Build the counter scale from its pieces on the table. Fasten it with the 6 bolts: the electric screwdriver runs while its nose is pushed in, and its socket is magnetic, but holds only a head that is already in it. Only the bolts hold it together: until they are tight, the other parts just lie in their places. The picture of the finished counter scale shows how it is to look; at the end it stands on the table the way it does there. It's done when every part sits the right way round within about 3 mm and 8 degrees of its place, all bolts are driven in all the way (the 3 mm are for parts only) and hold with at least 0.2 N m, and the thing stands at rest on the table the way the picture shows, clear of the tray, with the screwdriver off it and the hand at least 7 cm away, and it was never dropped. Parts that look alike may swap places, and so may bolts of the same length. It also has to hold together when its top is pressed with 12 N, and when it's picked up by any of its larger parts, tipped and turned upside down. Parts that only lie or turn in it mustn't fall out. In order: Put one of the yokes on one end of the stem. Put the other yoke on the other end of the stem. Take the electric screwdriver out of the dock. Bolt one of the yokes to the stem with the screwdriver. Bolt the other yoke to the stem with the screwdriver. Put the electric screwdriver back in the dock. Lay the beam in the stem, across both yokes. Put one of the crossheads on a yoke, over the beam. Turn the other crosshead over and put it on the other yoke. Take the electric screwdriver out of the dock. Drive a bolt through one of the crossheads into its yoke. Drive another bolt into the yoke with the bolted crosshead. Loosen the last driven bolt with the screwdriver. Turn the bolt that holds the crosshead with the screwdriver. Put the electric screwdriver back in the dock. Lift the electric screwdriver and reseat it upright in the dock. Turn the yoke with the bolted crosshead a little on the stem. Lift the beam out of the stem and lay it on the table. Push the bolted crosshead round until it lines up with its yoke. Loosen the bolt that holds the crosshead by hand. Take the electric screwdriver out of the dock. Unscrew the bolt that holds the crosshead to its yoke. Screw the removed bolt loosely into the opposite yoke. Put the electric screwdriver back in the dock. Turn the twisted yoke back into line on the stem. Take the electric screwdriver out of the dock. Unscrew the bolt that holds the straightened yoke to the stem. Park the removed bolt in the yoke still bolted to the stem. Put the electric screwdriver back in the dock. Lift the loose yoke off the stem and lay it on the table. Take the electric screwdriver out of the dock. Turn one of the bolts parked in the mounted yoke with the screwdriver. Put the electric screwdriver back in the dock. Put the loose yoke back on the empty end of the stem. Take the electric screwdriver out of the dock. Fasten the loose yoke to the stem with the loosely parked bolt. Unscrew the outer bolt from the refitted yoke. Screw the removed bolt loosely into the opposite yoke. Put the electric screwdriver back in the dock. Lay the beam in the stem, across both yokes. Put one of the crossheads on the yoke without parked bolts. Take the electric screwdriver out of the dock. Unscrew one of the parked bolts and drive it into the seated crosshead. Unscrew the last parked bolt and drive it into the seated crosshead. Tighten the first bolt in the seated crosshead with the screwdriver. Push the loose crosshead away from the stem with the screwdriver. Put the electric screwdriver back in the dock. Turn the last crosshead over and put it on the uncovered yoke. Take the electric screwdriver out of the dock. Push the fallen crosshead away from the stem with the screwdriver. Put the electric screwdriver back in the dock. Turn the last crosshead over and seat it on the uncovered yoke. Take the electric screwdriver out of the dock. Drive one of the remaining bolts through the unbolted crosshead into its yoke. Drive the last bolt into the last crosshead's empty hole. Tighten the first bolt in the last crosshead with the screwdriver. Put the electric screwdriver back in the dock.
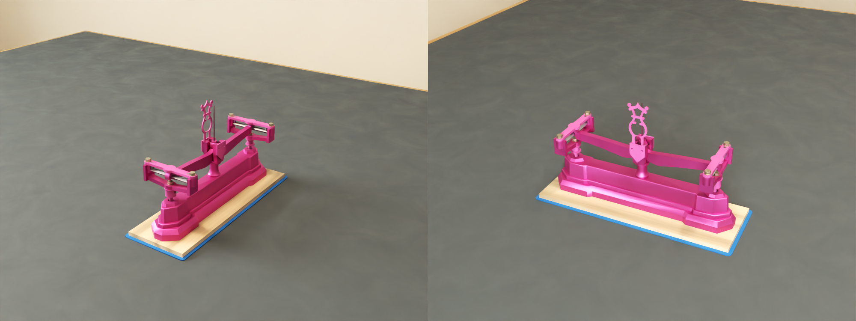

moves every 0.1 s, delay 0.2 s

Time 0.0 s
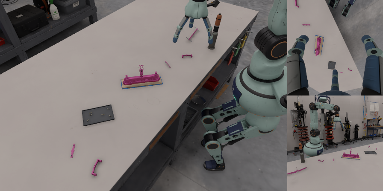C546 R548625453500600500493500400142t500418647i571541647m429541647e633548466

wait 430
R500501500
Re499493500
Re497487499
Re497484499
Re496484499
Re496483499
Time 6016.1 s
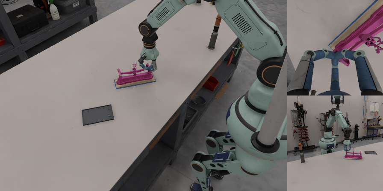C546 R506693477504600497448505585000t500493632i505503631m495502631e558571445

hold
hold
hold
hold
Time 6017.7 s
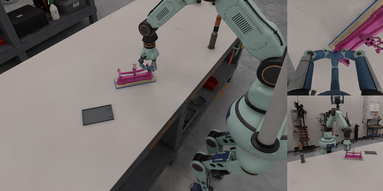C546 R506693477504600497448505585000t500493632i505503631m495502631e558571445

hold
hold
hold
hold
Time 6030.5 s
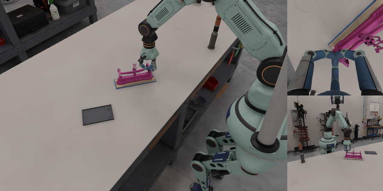C546 R505694478504600497448505585000t500494632i505502632m496503631e557572446

R501491501
R501488506500500501500
R502487512501500501500
R504489518502500502500
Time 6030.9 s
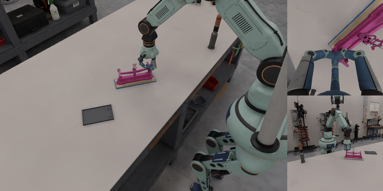C546 R505690478504600497448504585000t500494632i505502632m495503631e559570445

R504491522502500502500
R504493519501500502500
R503495513501500501500
R501498507
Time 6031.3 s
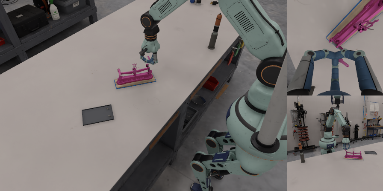C546 R507686486501600499448501585000t500494632i505502632m495503631e562569448

hold
R500500500
hold
hold
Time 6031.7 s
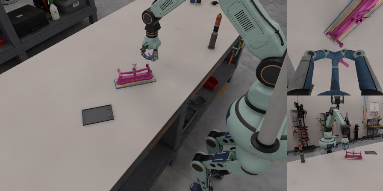C546 R507685489500600500448500585000t500494632i505502632m495503631e562569448

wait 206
R500501499
R499502495499500500500
R498504490498500499500
R497507485498500498500
R496509482497501498500
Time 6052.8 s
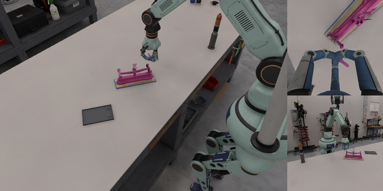C546 R507686487501600499448502585000t500494632i505502632m495503631e562569448

R497509482497501498500
R498508483497500498500
R499507488
R499507493499500499500
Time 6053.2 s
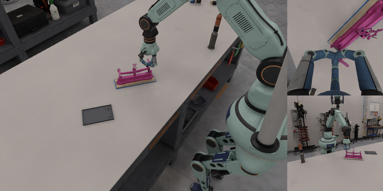C546 R506689480504600495449506586000t500494632i505502632m495503631e559570447

R499506497
R500505500
R500503501
R500502501
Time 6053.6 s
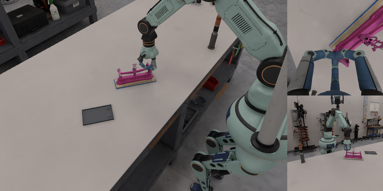C546 R505692477505600494449508586000t500494632i505502632m495503631e558572446

hold
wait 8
R500501500
hold
hold
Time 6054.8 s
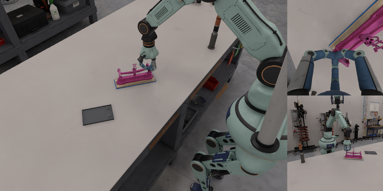C546 R505693477505600494449508586000t500494632i505502632m495503631e557573447

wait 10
R500501501
hold
R500500500
hold
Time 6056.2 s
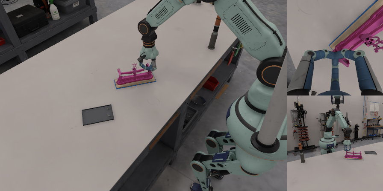C546 R505693477505600494449508586000t500494632i505502632m495503631e557573447

hold
hold
hold
hold
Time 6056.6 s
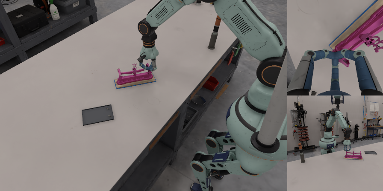C546 R505693477505600494449508586000t500494632i505502632m495503631e557573447

hold
hold
hold
hold
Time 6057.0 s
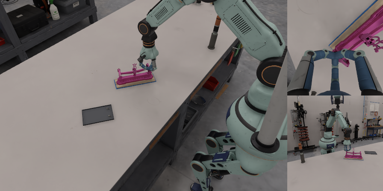C546 R505693477505600494449508586000t500494632i505502632m495503631e557573447

R500501500
hold
hold
hold
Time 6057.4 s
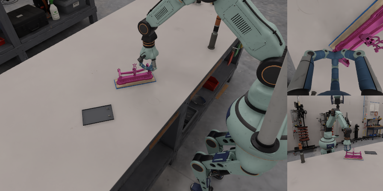C546 R505693477505600494449508586000t500494632i505502632m495503631e557573447

hold
hold
hold
hold
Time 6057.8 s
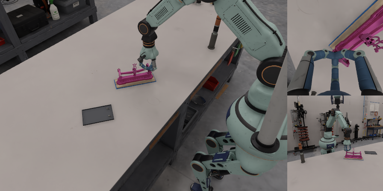C546 R505693477505600494449508586000t500494632i505502632m495503631e557573447

hold
hold
hold
hold
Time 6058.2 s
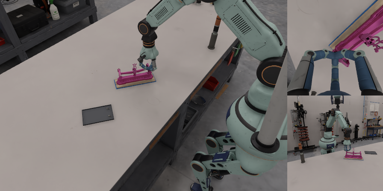C546 R505693477505600494449508586000t500494632i505502632m495503631e557573447

hold
hold
hold
hold
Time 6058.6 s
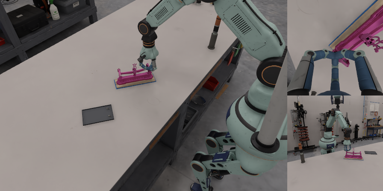C546 R505693477505600494449508586000t500494632i505502632m495503631e557573447

hold
hold
hold
hold
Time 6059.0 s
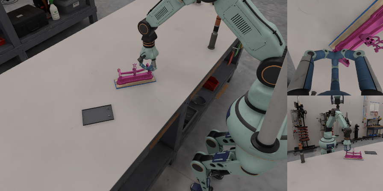C546 R505693477505600494449508586000t500494632i505502632m495503631e557573447

hold
hold
hold
hold
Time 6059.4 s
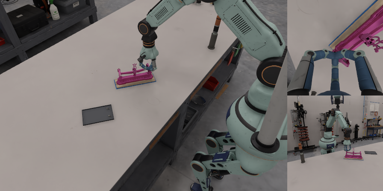C546 R505693477505600494449508586000t500494632i505502632m495503631e557573447

hold
hold
hold
hold
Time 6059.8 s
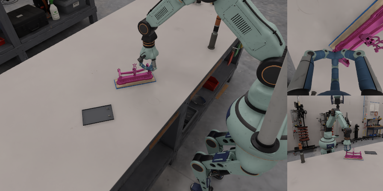C546 R505693477505600494449508586000t500494632i505502632m495503631e557573447

hold
hold
hold
hold
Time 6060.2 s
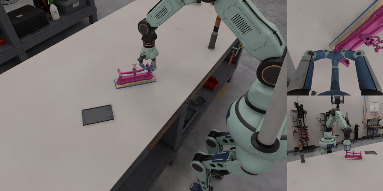C546 R505693477505600494449508586000t500494632i505502632m495503631e557573447

hold
hold
hold
hold
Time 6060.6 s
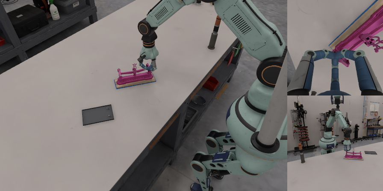C546 R505693477505600494449508586000t500494632i505502632m495503631e557573447

hold
hold
hold
hold
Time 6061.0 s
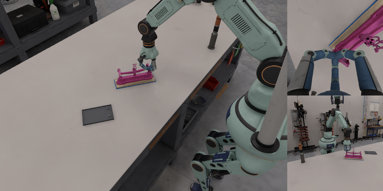C546 R505693477505600494449508586000t500494632i505502632m495503631e557573447

hold
hold
hold
hold
